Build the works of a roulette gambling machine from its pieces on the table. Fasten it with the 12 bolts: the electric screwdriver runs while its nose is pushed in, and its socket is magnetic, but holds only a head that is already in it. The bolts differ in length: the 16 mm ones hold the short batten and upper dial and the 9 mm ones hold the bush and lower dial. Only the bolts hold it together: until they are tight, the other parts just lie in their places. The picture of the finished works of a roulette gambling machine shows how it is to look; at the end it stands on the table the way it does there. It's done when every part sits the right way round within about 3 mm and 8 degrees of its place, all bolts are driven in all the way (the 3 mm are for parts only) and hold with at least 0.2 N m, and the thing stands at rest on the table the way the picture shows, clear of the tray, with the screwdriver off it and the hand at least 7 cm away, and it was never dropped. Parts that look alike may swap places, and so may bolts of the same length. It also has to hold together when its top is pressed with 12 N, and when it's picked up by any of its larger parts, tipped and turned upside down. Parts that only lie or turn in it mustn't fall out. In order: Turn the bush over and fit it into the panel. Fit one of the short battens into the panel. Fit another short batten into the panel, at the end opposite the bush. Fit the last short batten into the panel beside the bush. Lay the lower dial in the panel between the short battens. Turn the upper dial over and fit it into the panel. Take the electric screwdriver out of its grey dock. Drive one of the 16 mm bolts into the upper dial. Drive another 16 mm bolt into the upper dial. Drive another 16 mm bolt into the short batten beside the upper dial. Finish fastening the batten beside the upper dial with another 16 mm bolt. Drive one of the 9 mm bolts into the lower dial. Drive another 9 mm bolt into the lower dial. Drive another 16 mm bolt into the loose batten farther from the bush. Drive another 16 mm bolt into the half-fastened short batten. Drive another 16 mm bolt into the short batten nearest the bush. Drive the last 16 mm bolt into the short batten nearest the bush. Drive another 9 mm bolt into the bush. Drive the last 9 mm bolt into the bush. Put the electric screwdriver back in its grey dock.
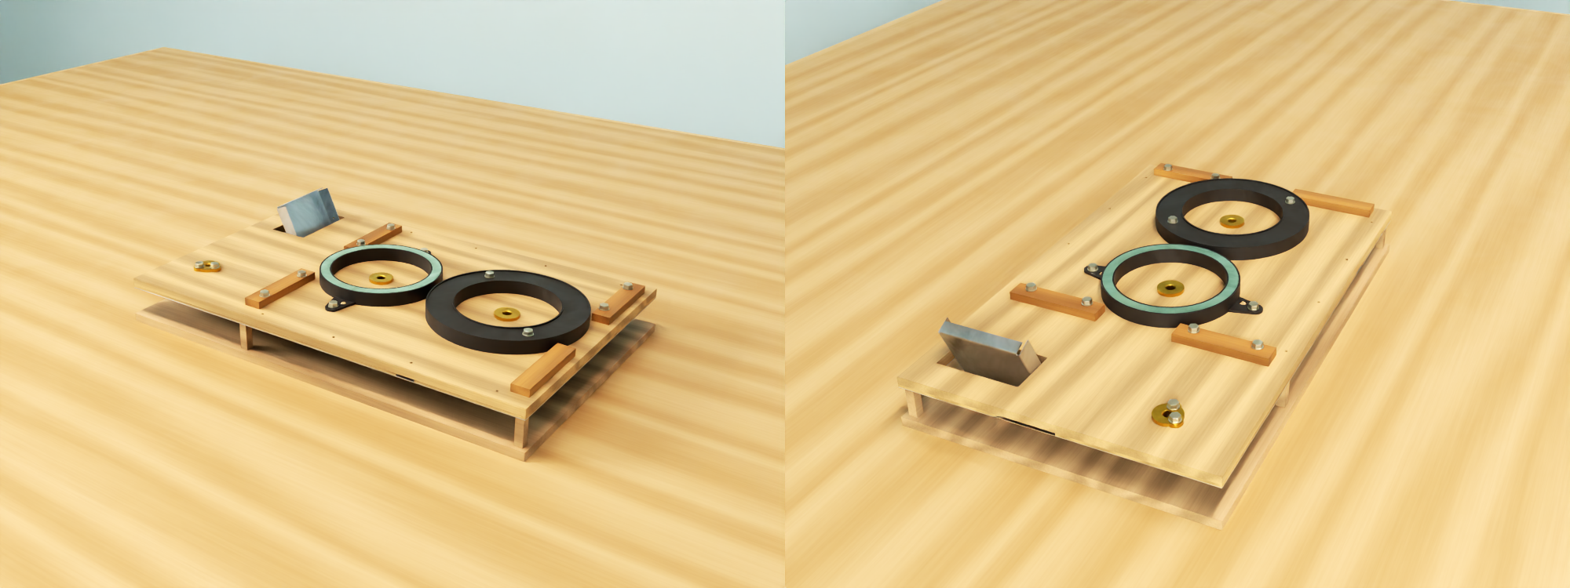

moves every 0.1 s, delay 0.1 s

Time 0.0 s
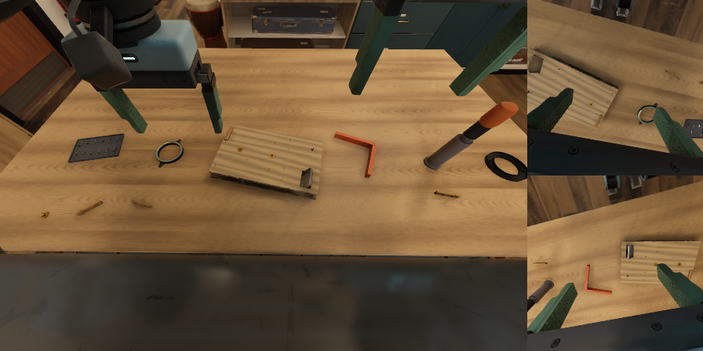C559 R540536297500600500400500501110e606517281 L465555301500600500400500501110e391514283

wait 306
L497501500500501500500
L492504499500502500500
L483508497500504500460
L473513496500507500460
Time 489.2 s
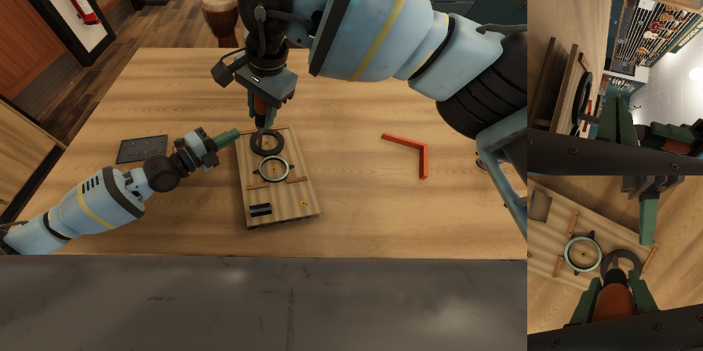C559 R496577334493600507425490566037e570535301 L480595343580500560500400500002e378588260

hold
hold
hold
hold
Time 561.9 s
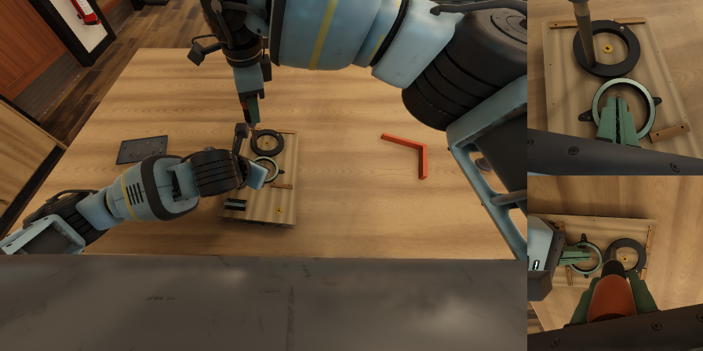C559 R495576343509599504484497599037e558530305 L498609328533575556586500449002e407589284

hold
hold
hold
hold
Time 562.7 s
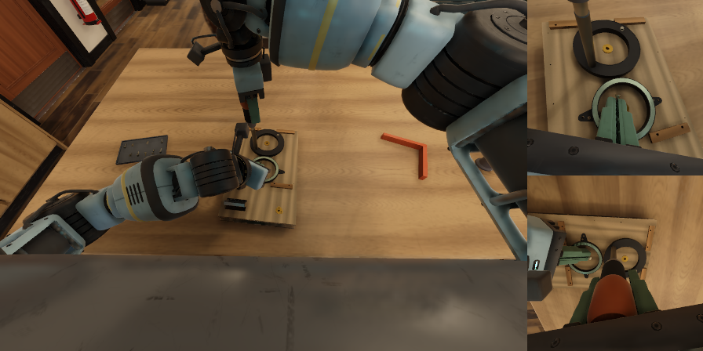C559 R495576343509600504485497599037e558530305 L498609328533575556586500449002e407589284

hold
hold
hold
hold
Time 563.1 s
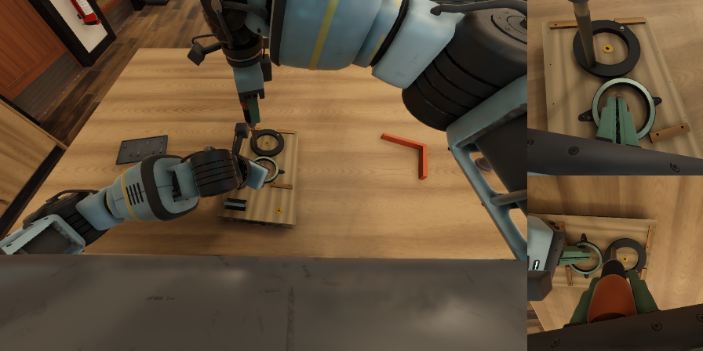C559 R495576343509599504485497599037e558530305 L498609328533575556586500449002e407589284

hold
hold
hold
hold
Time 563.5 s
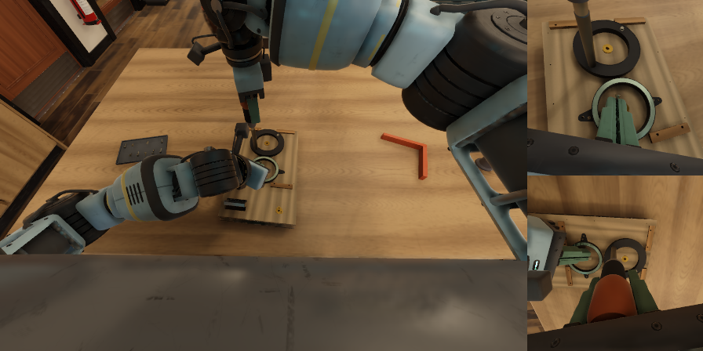C559 R495576343509599504485497599037e558530305 L498609328533575556586500449002e407589284

hold
hold
R499502501
R499501501
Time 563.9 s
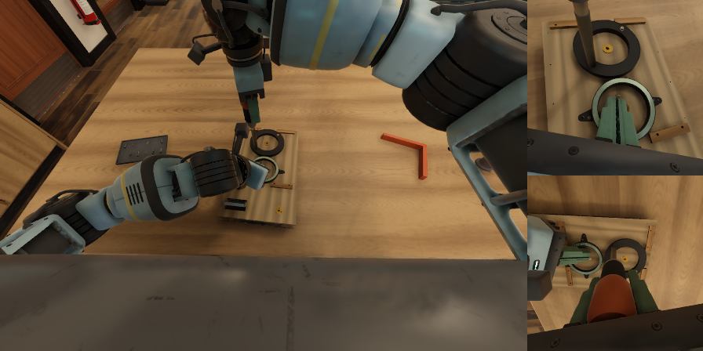C559 R495576343509599504485497599037e558530305 L498609327533576556586500449002e407589284

R499501501
hold
hold
hold
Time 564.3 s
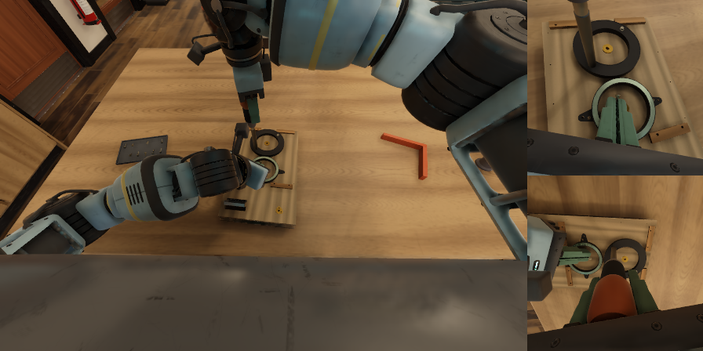C559 R495576343509600504485497599037e558530305 L498609328533575556586500449002e407589284

hold
hold
hold
hold
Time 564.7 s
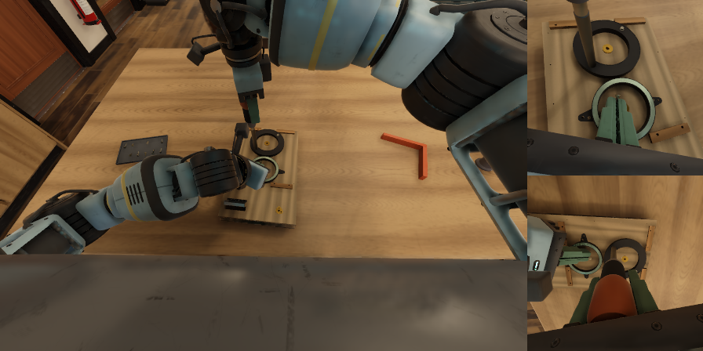C559 R495576343509600504485497599037e558530305 L498609328533575556586500449002e407589284

hold
hold
hold
hold
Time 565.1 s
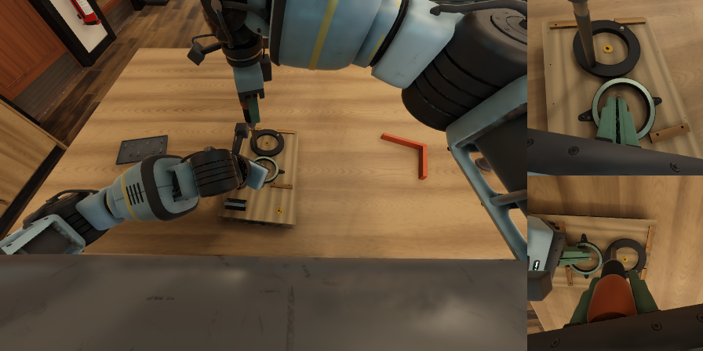C559 R495576343509599504485497599037e558530305 L498609328533575556586500449002e407589284

hold
hold
hold
hold
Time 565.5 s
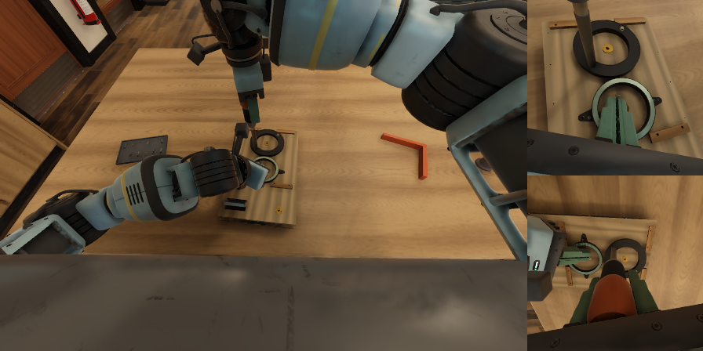C559 R495576343509599504485497599037e558529305 L498609328533575556586500449002e407589284

hold
hold
R500500501499500502500
R501500501
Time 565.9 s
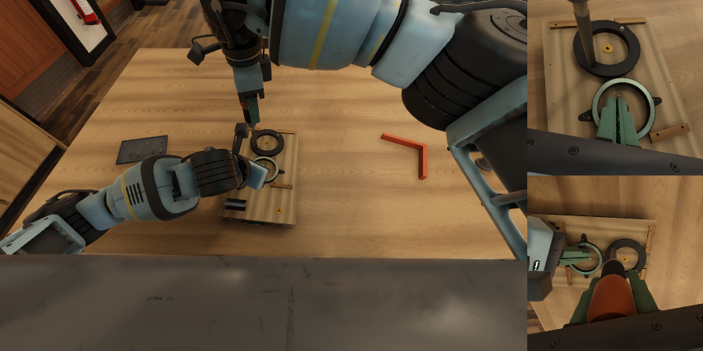C559 R495576343509600504485497599037e559530305 L498609328533575556586500449002e407589284

R501500501498500503500
R501500502498500503500
R501500502498500504500
R502500502498500504500
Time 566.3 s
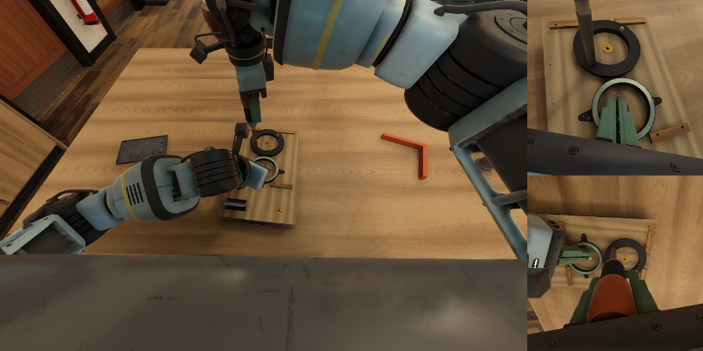C559 R496576343506600503484498599037e560530305 L498609328534575556586500449002e407589284

R503500503497500505500
R504500503
R505500503498501504500
R506500503497501504500
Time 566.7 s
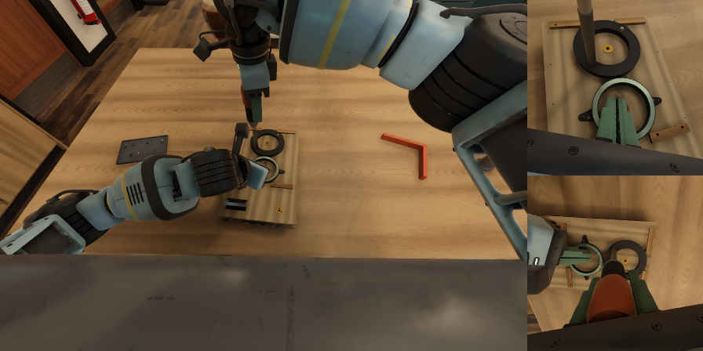C559 R497576343503600502484498599037e562531305 L498609328534575556586500449002e407589284

R506500504
hold
hold
hold
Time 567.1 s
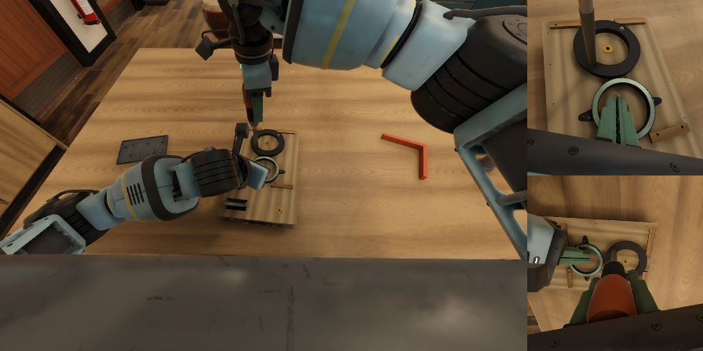C559 R497576344502600502484498599037e563531305 L498609328534575556586500449002e407589284

hold
hold
hold
hold
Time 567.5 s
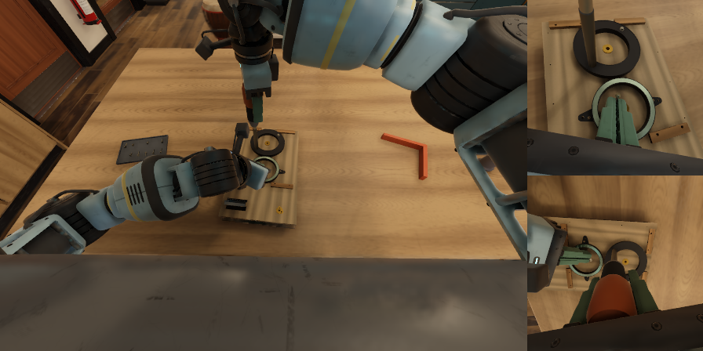C559 R497576344502600502484499599037e563531305 L498609328534575556586500449002e407589284

hold
hold
hold
hold
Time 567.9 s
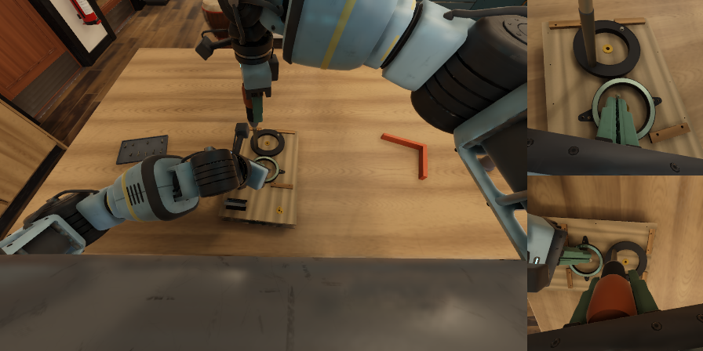C559 R497576344501600502484498599037e563531305 L498609328534575556586500449002e407589284

hold
hold
hold
hold
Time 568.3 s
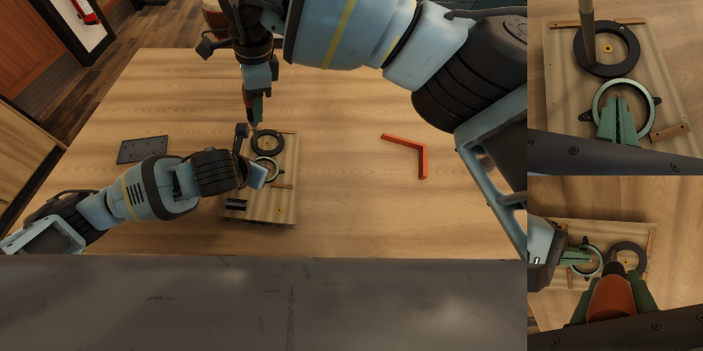C559 R497576344501600502484498599037e563531305 L498609328534575557586500449002e407589284

hold
R506501504
R506504504
R506507504
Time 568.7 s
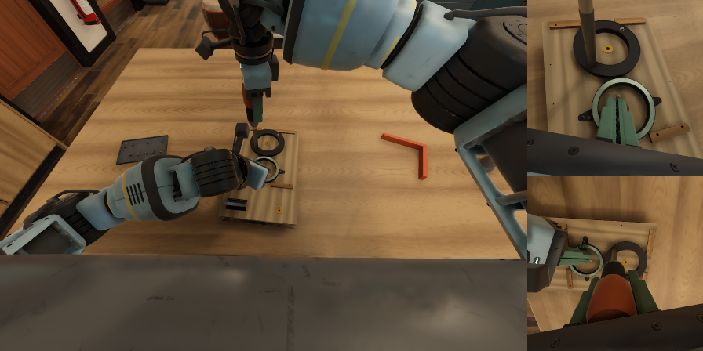C559 R497576344501600502484498599037e563531306 L498609328534575557586500449002e407589284

R506508504
R506508504
R507508504
R507508504
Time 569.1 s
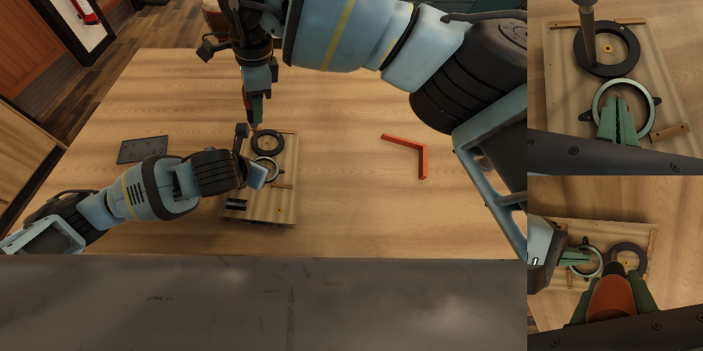C559 R497577344501600501483499599037e563532306 L498609328534575557586500449002e407589284

R507509503
R507510503
hold
hold
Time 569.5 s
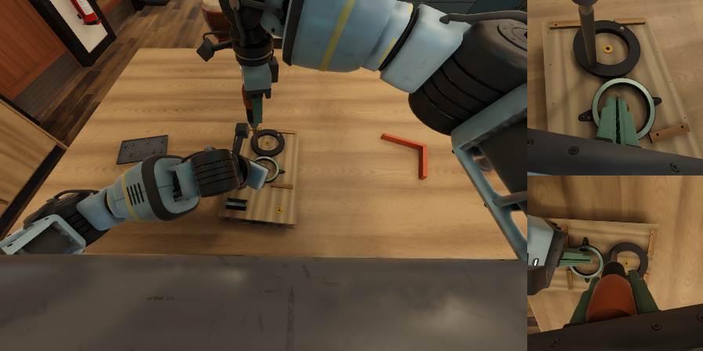C559 R497577344501600500484500599037e563532306 L498609328534575557586500449002e407589284

hold
hold
hold
R507511503
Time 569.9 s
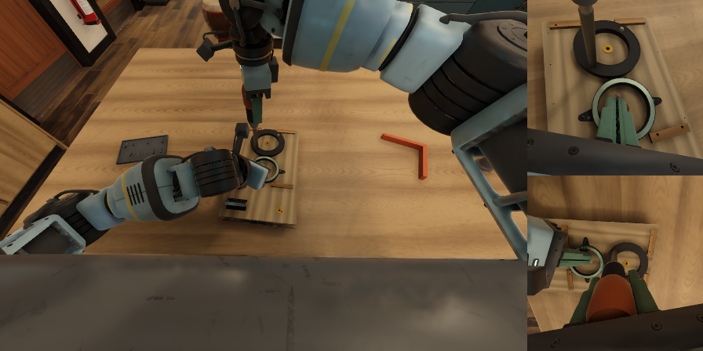C559 R496577344501600500484500599037e563532306 L498609328534575557586500449002e407589284

hold
R507510503
hold
hold
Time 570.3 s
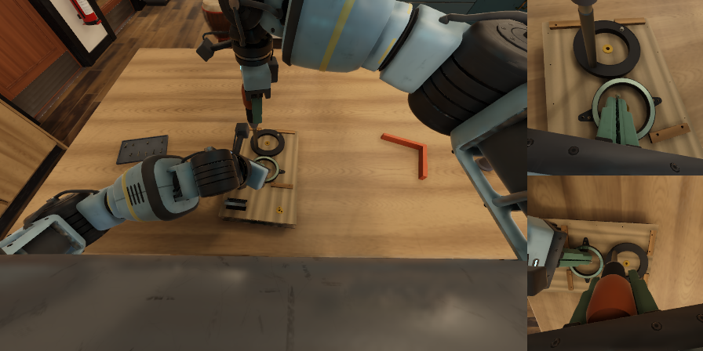C559 R496577344501600501484500599037e563532306 L498609328534575557586500449002e407589284

hold
hold
hold
hold
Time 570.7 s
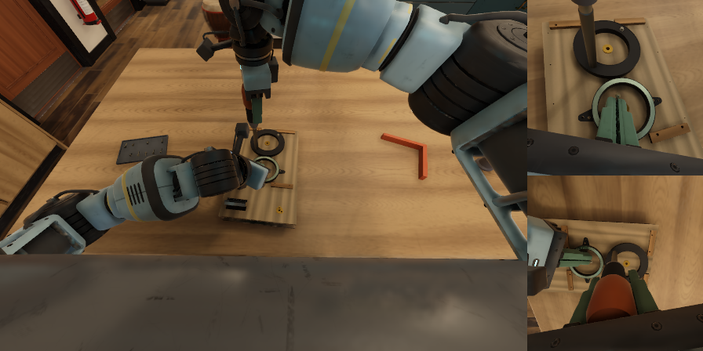C559 R496577344500600500484500599037e563532306 L498609328534575557586500449002e407589284

R508511503
hold
hold
hold
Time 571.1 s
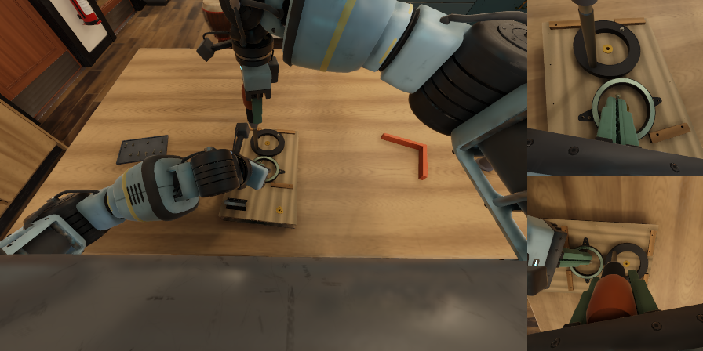C559 R496577344500600500484500599037e563532306 L498609328534575557586500449002e407589284

hold
hold
Re505512501
hold
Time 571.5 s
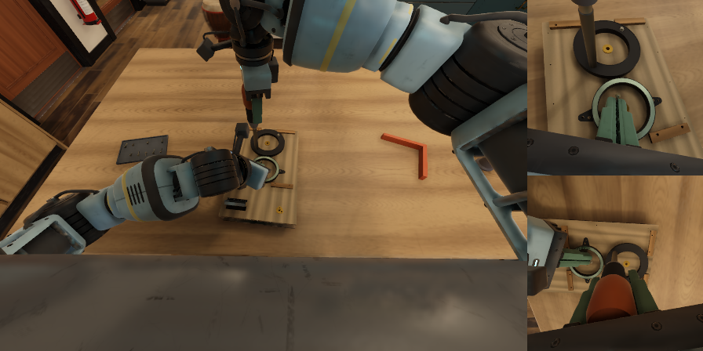C559 R496577344500600501484499599037e563533306 L498609328534575557586500449002e408590284

hold
R508510503
hold
hold
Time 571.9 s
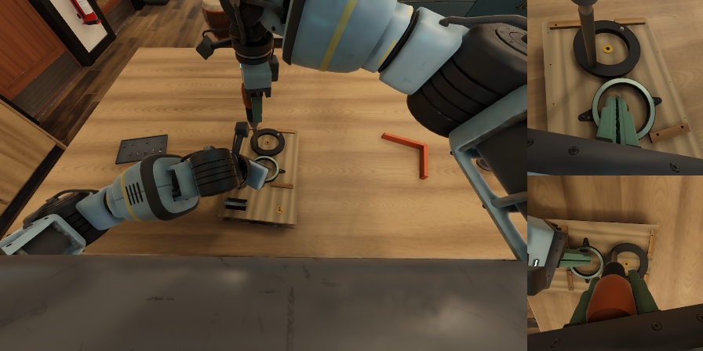C559 R493577339500600500485500599037e559534301 L495609323534575557586500449002e404590280

hold
R507510503
hold
hold
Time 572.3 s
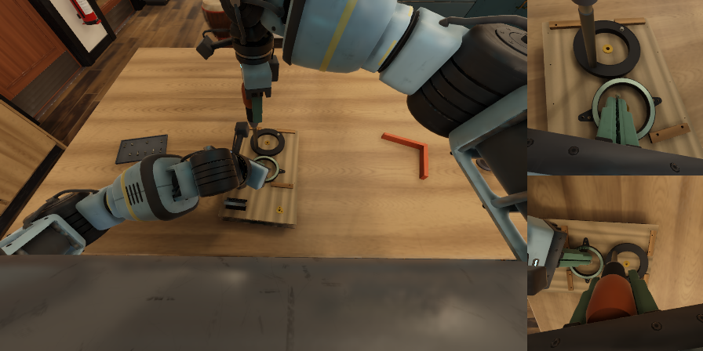C559 R493577339500600500485500599037e559534301 L495609323534575557586500449002e404590280

hold
hold
hold
hold
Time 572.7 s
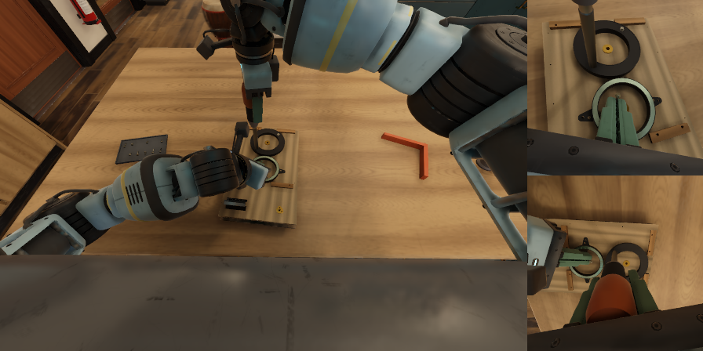C559 R493577340500600500485500599037e559534301 L495609323534575557586500449002e404590280

hold
hold
hold
hold
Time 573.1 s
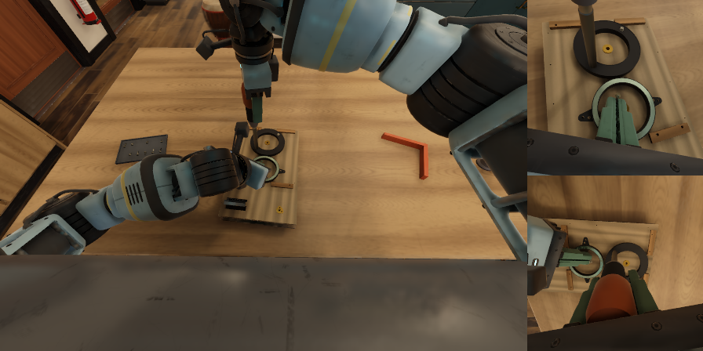C559 R493577339501600500485500599037e559534301 L495609323534575557586500449002e404590280

hold
hold
hold
hold
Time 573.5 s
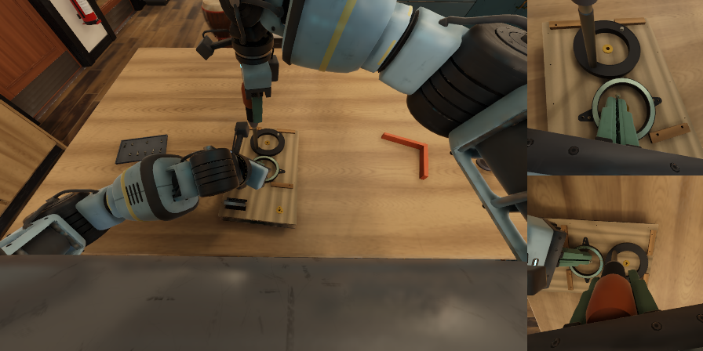C559 R493577340501600501485500599037e559534301 L495609323534575557586500449002e404590280

hold
hold
hold
hold
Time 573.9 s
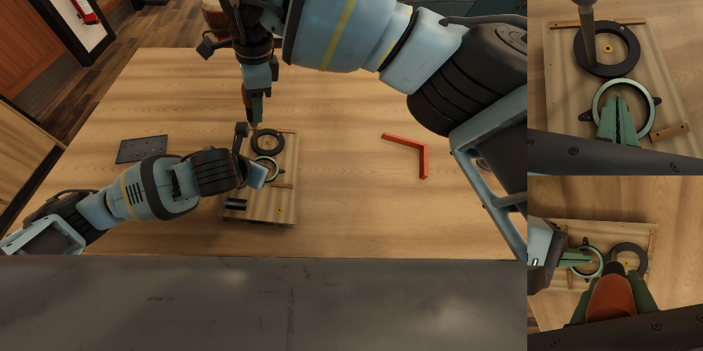C559 R493577340501600501485500599037e559534301 L495609323534575557586500449002e404590280

hold
hold
hold
hold
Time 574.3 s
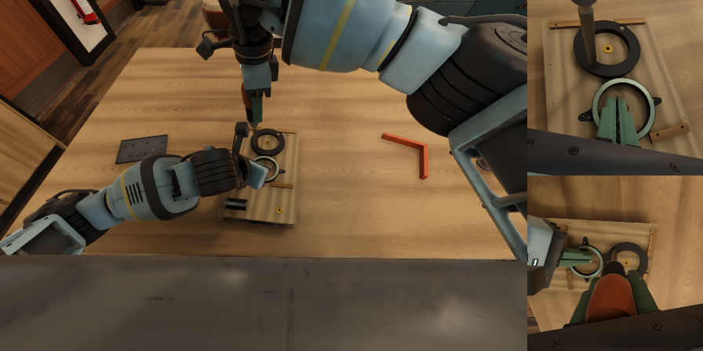C559 R493577340501600501485500599037e559534301 L495609323534575557586500449002e404590280

hold
hold
hold
hold
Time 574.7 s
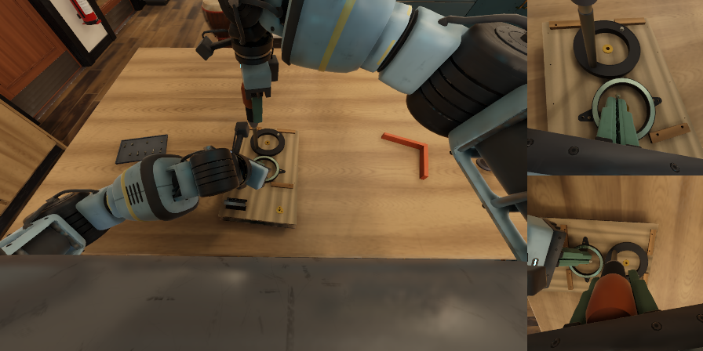C559 R493577340501600501485500599037e559534301 L495609323534575557586500449002e404590280

hold
hold
R506511503
R506510503
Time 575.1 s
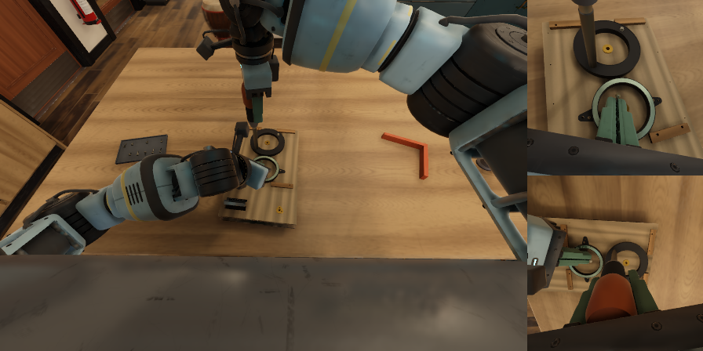C559 R493577340501600501485500599037e559534301 L495609323534575557586500449002e404590280

hold
hold
R506510503
hold
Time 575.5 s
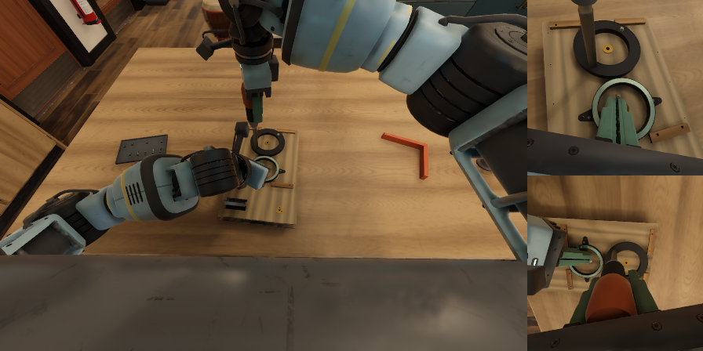C559 R493577340501600501485500599037e559534301 L495609323534575557586500449002e404590280

hold
hold
hold
hold
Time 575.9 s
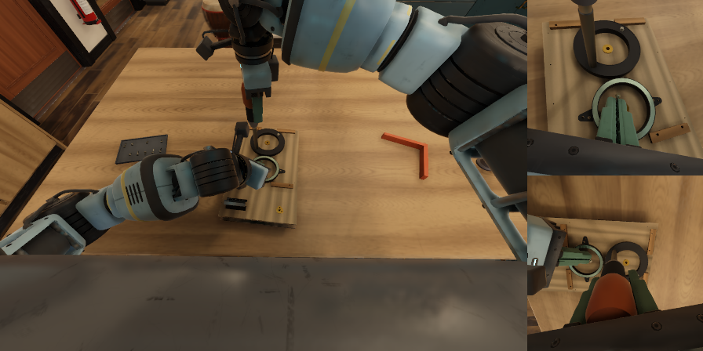C559 R493577340502600501485499599037e559534301 L495609323534575557586500449002e404590280

hold
hold
hold
hold
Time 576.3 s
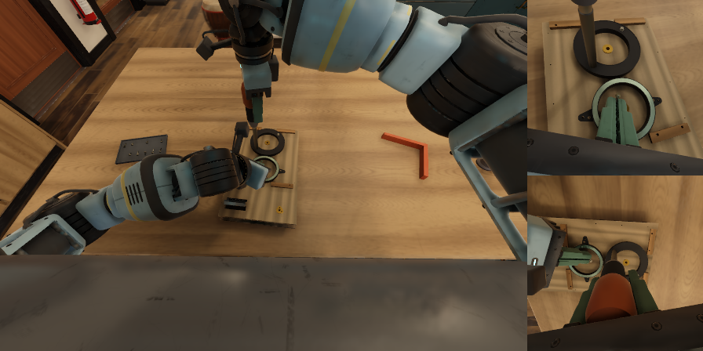C559 R493577340502600501485499599037e559534301 L495609323534575557586500449002e404590280

hold
hold
hold
hold
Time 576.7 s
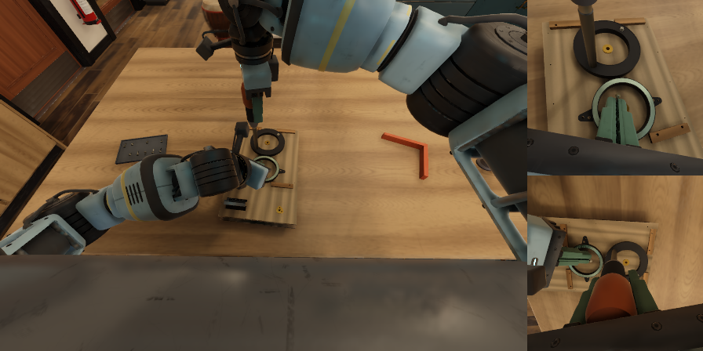C559 R493577340502600501485499599037e559534301 L495609323534575557586500449002e404590280

hold
hold
hold
hold
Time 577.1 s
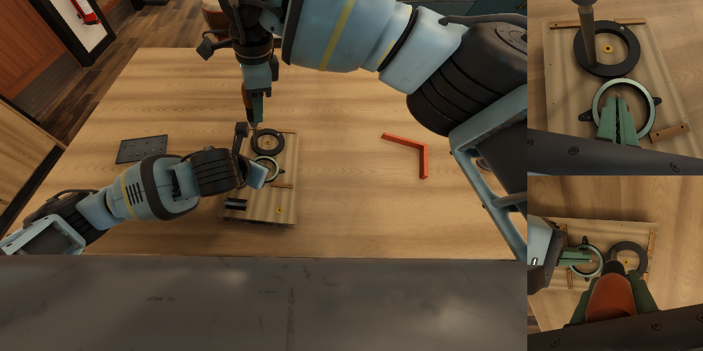C559 R493577340502600501485499599037e559533301 L495609323534575557586500449002e404590280

hold
hold
hold
hold
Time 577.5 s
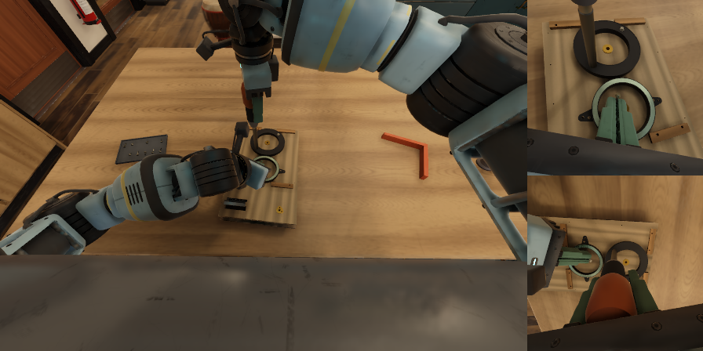C559 R493577340502600501485500599037e559533301 L495609323534575557586500449002e404590280

hold
hold
hold
hold
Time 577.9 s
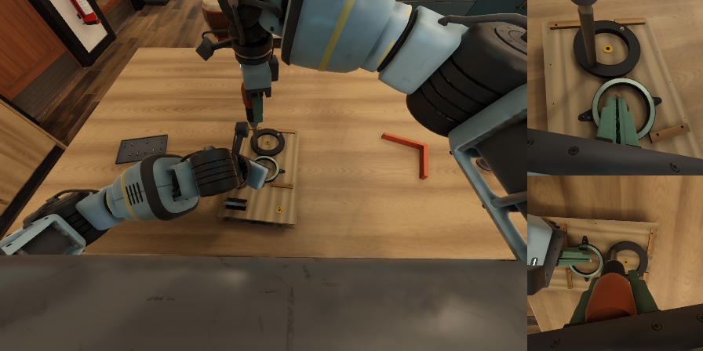C559 R493577340502600501485499599037e559534301 L495609323534575557586500449002e404590280

hold
R505509503
R505508503
R504506503499501501500
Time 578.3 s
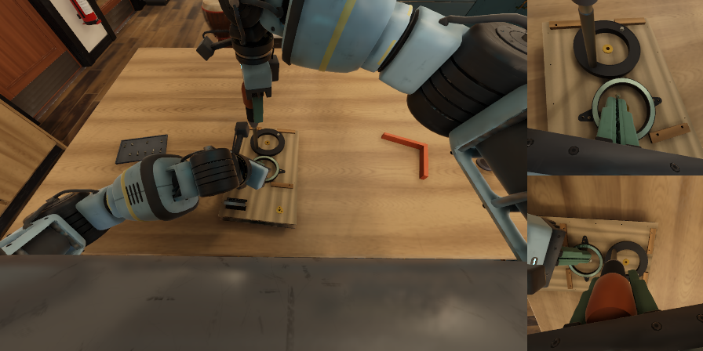C559 R493577340502600501485499599037e559533301 L495609323534575557586500449002e404590280

R504505502
R504504502499500501500
R503503501499500500500
R503503501
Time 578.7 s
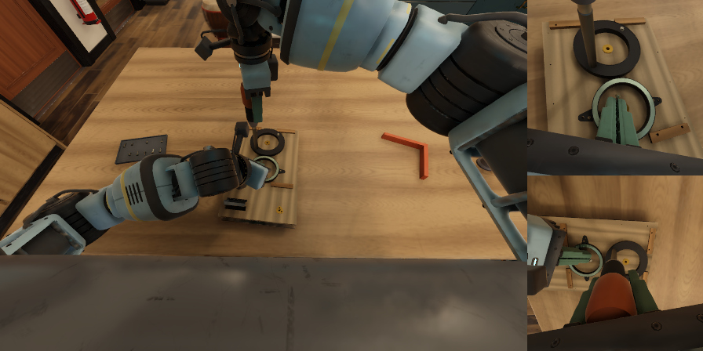C559 R498577339503600501484499599037e563534301 L499610323533575557586500450002e409591279

hold
hold
hold
hold
